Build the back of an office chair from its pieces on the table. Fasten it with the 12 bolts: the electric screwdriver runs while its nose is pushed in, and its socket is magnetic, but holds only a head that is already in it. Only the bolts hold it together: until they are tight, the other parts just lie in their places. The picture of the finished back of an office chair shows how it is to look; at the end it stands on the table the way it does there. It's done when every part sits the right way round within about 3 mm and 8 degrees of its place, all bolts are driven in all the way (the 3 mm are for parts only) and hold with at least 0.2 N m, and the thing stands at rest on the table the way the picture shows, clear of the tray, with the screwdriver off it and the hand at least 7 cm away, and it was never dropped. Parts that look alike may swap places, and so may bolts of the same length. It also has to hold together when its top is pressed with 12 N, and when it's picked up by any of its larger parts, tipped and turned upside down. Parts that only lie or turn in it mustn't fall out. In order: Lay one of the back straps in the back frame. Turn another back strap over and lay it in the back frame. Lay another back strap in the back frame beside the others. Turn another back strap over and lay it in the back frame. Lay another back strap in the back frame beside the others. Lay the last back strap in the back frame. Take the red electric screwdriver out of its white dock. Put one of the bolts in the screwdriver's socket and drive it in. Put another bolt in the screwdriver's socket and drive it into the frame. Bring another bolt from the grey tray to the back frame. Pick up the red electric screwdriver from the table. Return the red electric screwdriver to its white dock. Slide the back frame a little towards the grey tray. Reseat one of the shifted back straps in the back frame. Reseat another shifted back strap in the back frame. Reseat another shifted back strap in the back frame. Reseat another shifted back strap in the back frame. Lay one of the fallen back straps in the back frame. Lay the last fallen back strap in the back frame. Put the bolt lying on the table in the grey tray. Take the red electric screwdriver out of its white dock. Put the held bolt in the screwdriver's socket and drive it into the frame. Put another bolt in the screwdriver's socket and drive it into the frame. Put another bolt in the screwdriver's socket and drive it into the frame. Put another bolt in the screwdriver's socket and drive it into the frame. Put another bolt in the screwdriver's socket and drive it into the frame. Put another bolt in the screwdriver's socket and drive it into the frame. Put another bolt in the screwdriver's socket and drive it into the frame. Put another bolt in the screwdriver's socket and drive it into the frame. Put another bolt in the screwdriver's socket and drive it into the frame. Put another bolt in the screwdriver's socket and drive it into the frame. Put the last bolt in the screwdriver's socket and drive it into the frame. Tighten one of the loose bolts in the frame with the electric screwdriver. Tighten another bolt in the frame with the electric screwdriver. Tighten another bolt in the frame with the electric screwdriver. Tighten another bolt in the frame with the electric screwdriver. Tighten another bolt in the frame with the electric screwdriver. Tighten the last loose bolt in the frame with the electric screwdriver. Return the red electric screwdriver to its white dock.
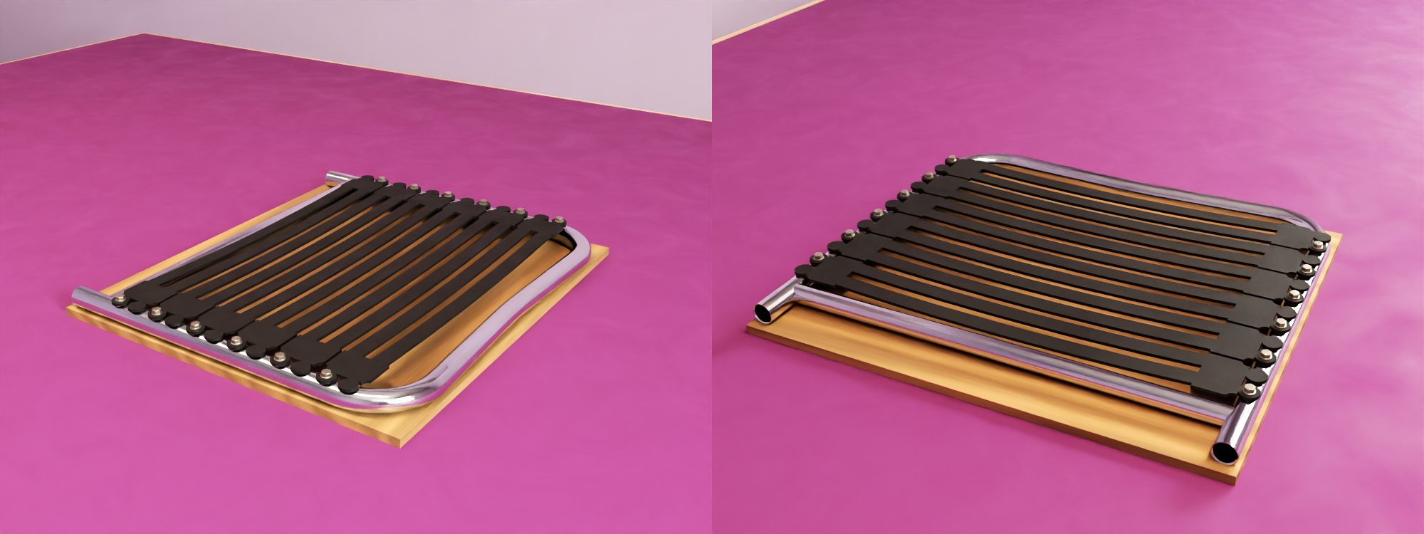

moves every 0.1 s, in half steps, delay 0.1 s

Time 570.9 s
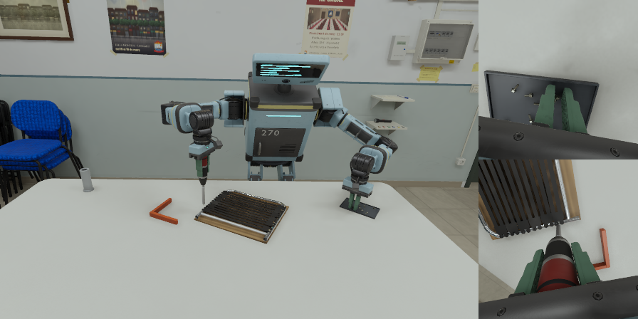C522 R471620496500600501455501411037e430575560 L633664508500600500428500570011e684615566

L500500500
L502498500
L502492504
L509482513500500500503
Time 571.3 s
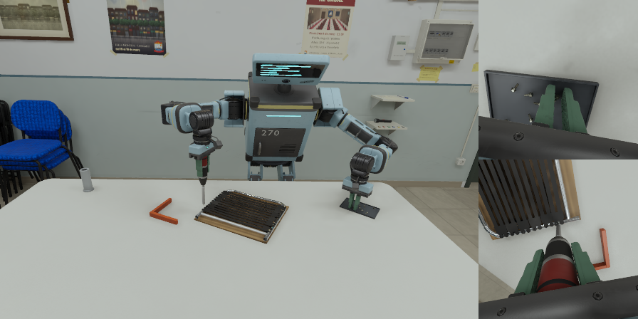C522 R471620496500600501455501411037e430575560 L633664509501600500428500570011e684615566

L518472523500500500503
L522474524500500500503
L522482522500500500495
L515490513
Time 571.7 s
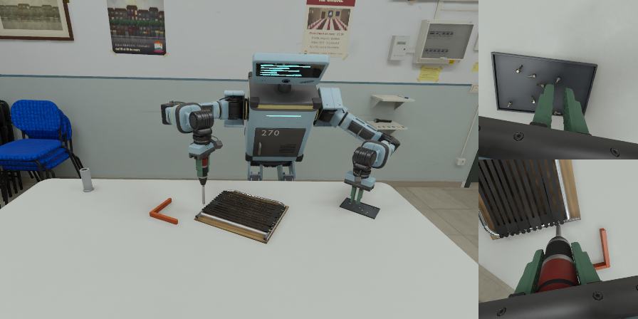C522 R471620496500600501455501411037e430575560 L637659513501600500429500570014e688612569

hold
L500500502
hold
hold
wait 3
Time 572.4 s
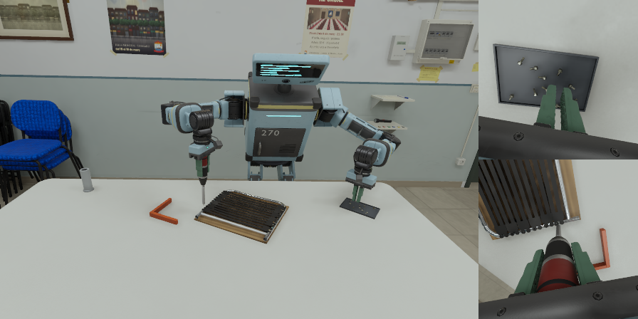C522 R471620496500600501455501411037e430575560 L638658514501600500428500570009e689611571

hold
hold
hold
hold
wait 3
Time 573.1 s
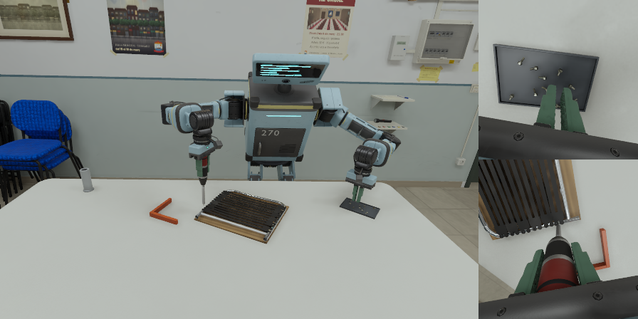C522 R471620496500600501455501411037e430575560 L638658514501600500428500570009e689611571

hold
hold
hold
hold
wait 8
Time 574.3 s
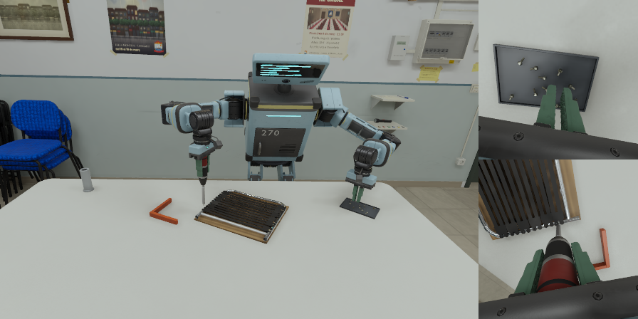C522 R471620496500600501455501411037e430575560 L638658514501600500428500570009e689611571

L500504498
L498508494
L495514490502498500500
L495520488
L497520490500498500500
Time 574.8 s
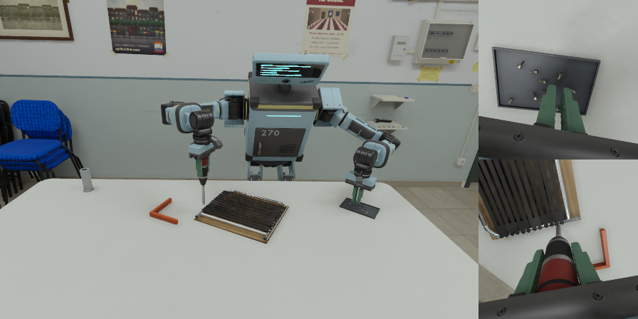C522 R471620496500600501455501411037e430575560 L637660513501600501428500569009e688612570

L498518494500498500500
L498512496
L498508500
L500504500
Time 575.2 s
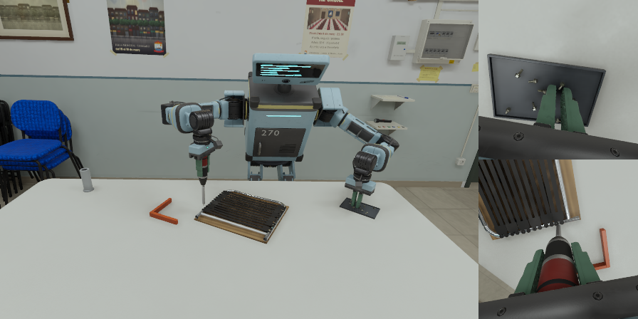C522 R471620496500600501455501411037e430575560 L637663511501600501427500568009e687613569

hold
hold
hold
hold
hold
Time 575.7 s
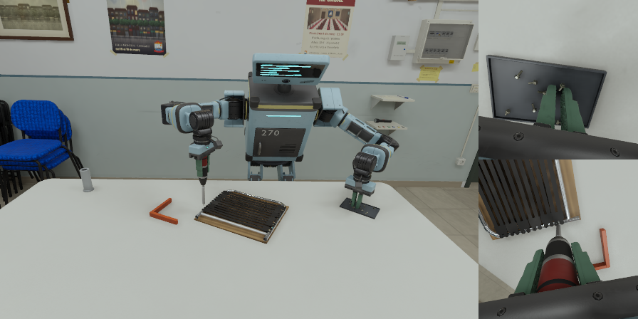C522 R471620496500600501455501411037e430575560 L637664511501600501427500569009e687613569

L500502502
L500502502500500500497
hold
L500500500500500500497
hold
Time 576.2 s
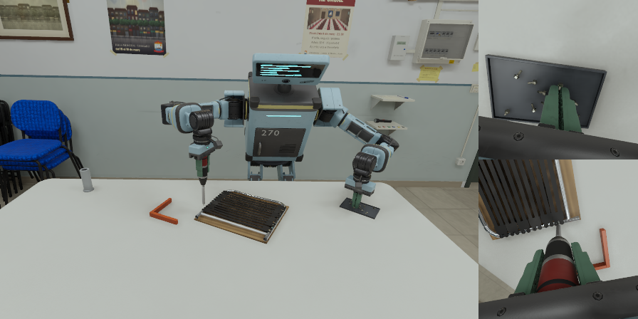C522 R471620496500600501455501411037e430575560 L637664511501600501427500569002e687614570

L500502500
L500502500500500500505
L500502500500500500505
hold
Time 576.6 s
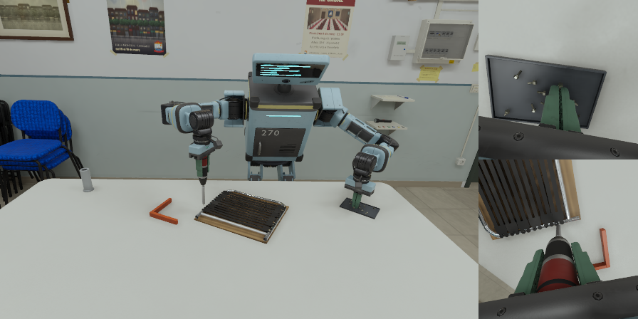C522 R471620496500600501455501411037e430575560 L637664511501600501427500569002e687614570

hold
hold
hold
hold
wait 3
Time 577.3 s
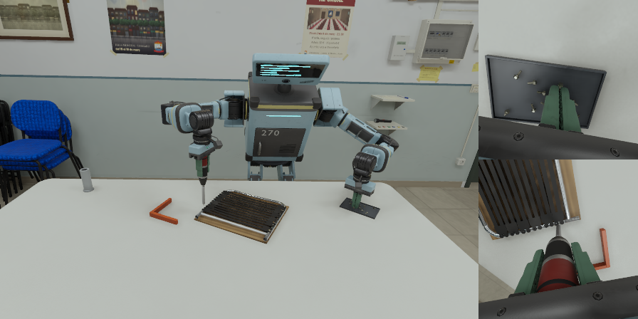C522 R471620496500600501455501411037e430575560 L637664511501600501427500569002e687614570

hold
hold
hold
hold
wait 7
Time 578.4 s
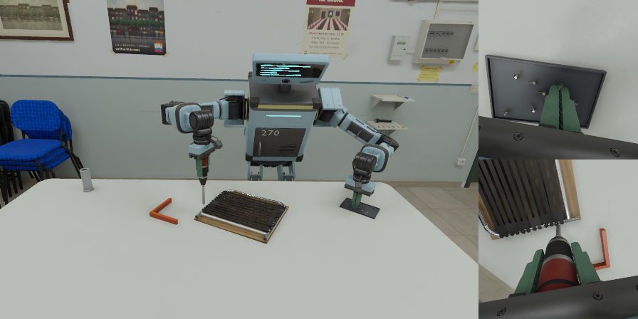C522 R471620496500600501455501411037e430575560 L637664511501600501427500569002e687614570

hold
hold
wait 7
R504502502
R506506504
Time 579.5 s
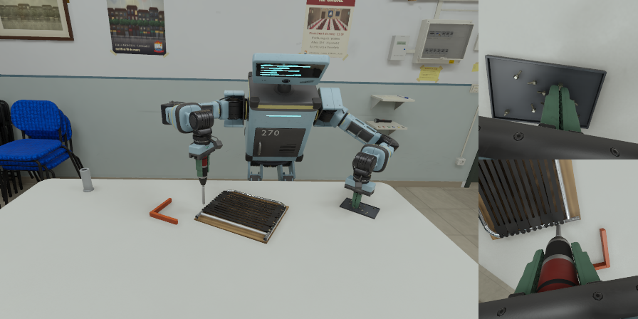C522 R471620496500600501455501411037e430575560 L637664511501600501427500569002e687614570

R506508504
R506508502
R504508502
R502506502
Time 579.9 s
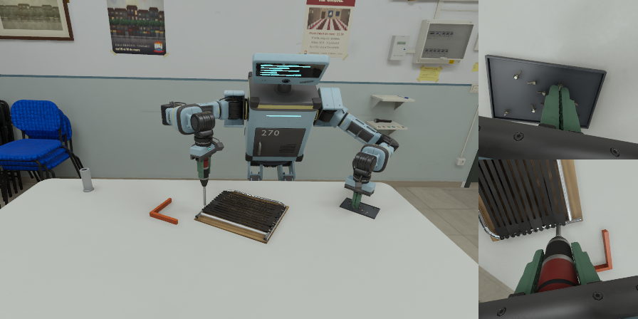C522 R473622497500600501455501411037e430576560 L637664511501600501427500569002e687614570

R502502500
R502500500
hold
R500498500
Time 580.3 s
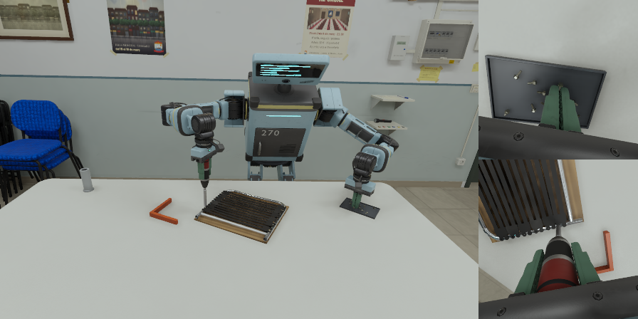C522 R473623497500600501455501411037e430576560 L637664511501600501427500569002e687614570

hold
hold
R500498498
R496498494
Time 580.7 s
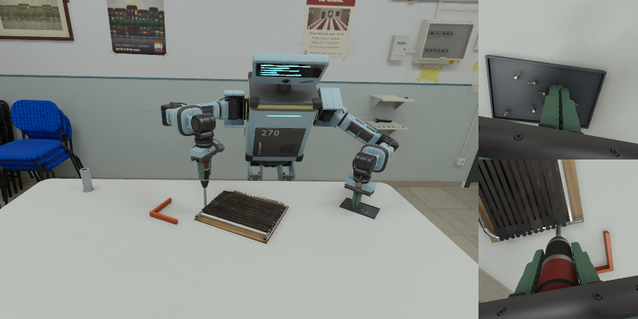C522 R473623497500600501455501411037e430576560 L637664511501600501427500569002e687614570

R493498493
hold
R500500498
R502502500
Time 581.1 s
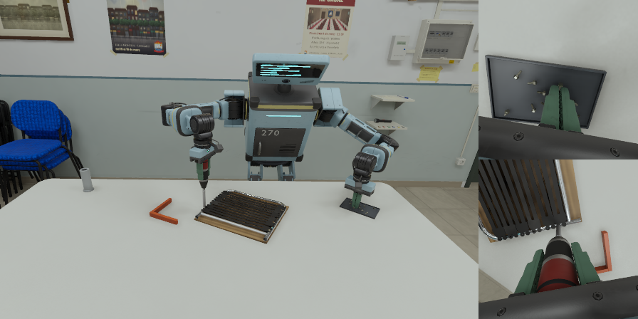C522 R472623496500600501455501411037e430576560 L637664511501600501427500569002e687614570

R502502500
R500500500
R500500500
hold
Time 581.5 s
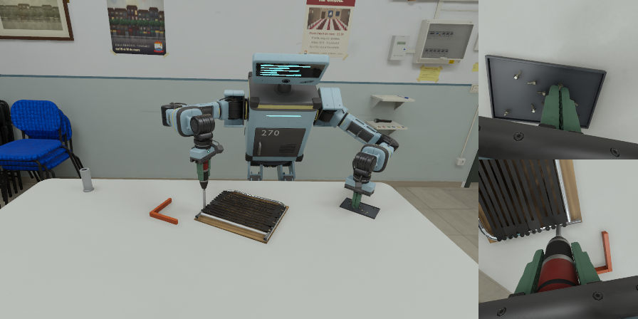C522 R472624496500600501455501411037e430577560 L637664511501600501427500569002e687614570

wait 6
R500502500
R500506500
R500510500
R498510500
hold
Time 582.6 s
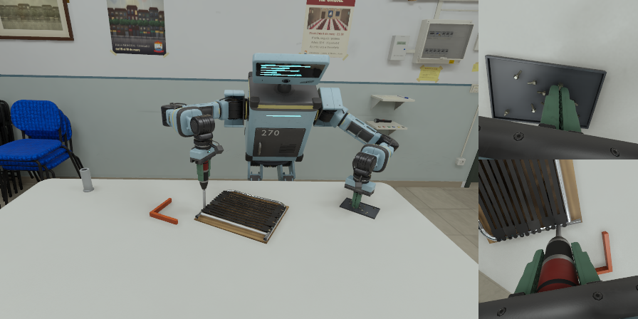C522 R472624496500600501455501411037e430577560 L637664511501600501427500569002e687614570

R500506500
hold
R500508500
hold
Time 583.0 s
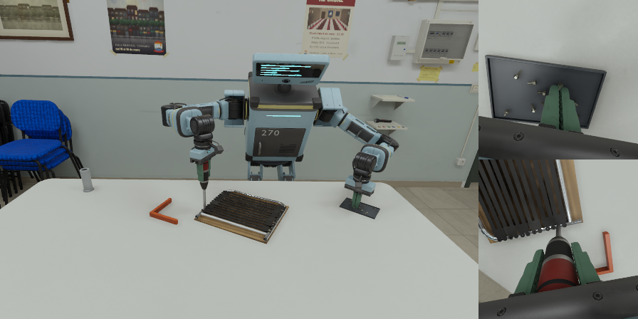C522 R472624496501600501455501411037e430577560 L637664511500600501427500569002e687614570

hold
hold
hold
hold
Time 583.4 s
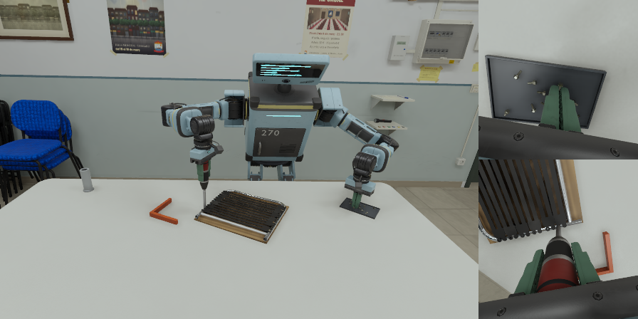C522 R472624496501600501455501411037e430577560 L637664511500600501427500569002e687614570

hold
hold
hold
R500504500
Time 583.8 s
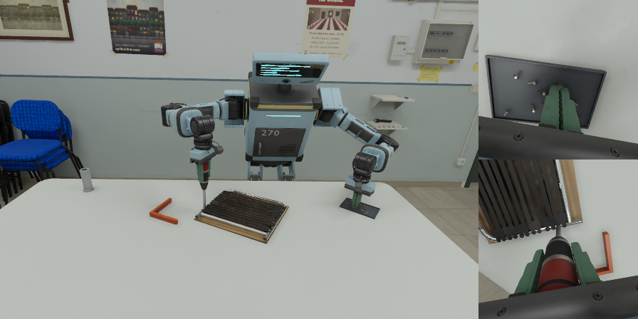C522 R472625496501600500455501411037e430577560 L637664511501600501427500569002e687614570

R502502502
R502504502
R502504500
hold
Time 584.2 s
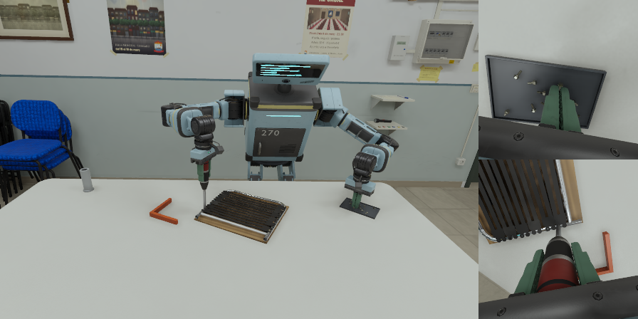C522 R472625496500600500455500411037e430577560 L637664511501600501427500569002e687614570

hold
hold
hold
hold
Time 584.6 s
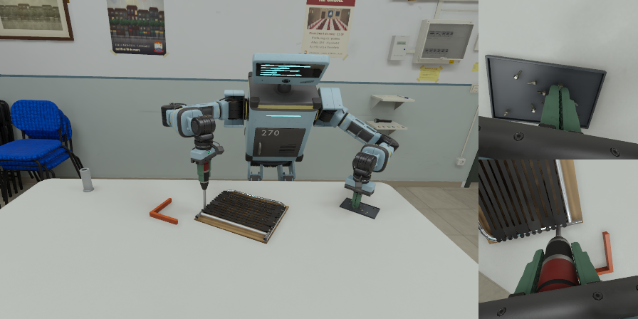C522 R473625496500600501455500411037e430577560 L637664511501600501427500569002e687614570

R500504500
R500508500
hold
R498508500
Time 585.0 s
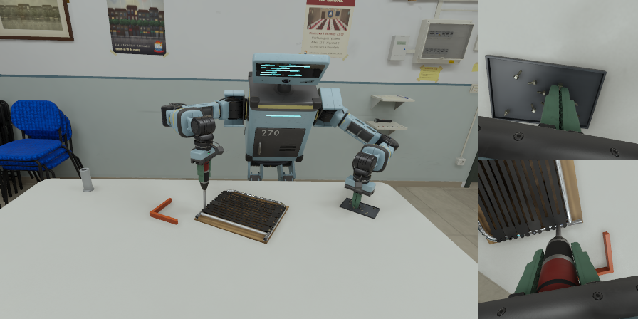C522 R473625496500600501455501411037e430577560 L637664511501600501427500569002e687614570

hold
hold
hold
hold
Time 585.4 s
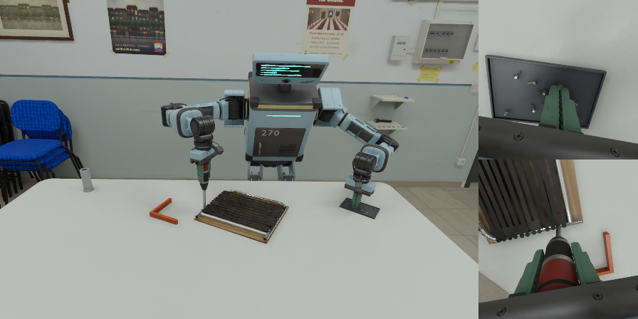C522 R472625496500600501455501411037e430577560 L637664511501600501427500569002e687614570

hold
hold
R500506500
hold
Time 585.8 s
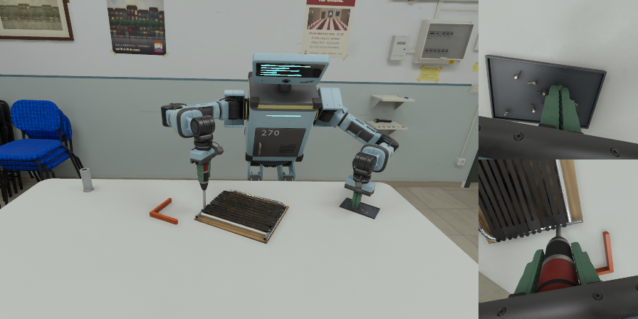C522 R472625496500600501455501411037e430577560 L637664511501600501427500569002e687614570

hold
hold
hold
R500504498
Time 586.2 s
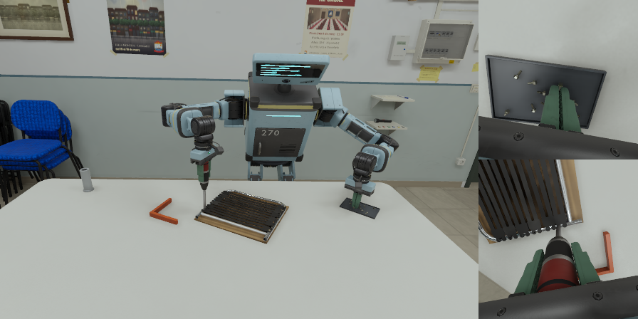C522 R472625496500600501455501411037e430577560 L637664511501600501427500569002e687614570

R500498500e500492502
R500496500 Le496504504
hold
hold
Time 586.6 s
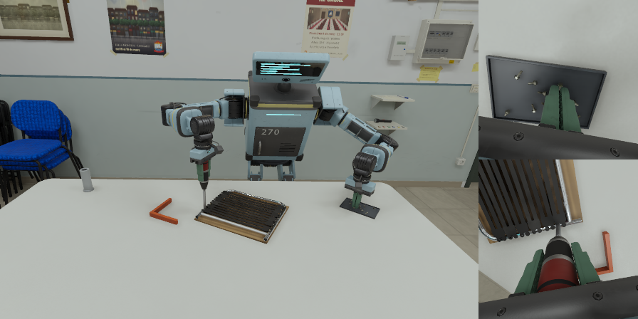C522 R472625496500600501455501411037e430576560 L637664511501600501427500569002e686613570

hold
hold
hold
hold
